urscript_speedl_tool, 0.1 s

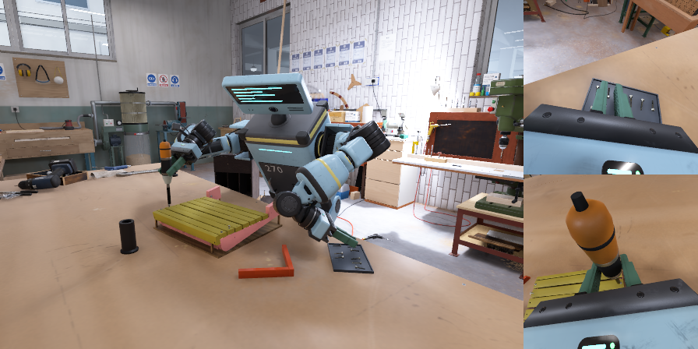R -316 202 964, -49 56 -66, -80 0 60, 35. L 247 359 762, 86 50 -5, -6 0 -100, 13. Base. Camera 1153, 0 22 98, 100 0 0

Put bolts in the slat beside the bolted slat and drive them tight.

speedl(in_tool([-0.009, 0.013, 0.005, 0.00, 0.00, 0.00]), a=5) # right
rq_move(255) # right
speedl(in_tool([0.000, 0.000, 0.000, 0.00, 0.00, 0.00]), a=5) # left
rq_move(225) # left
set_base([0.000, 0.000, 0.00])
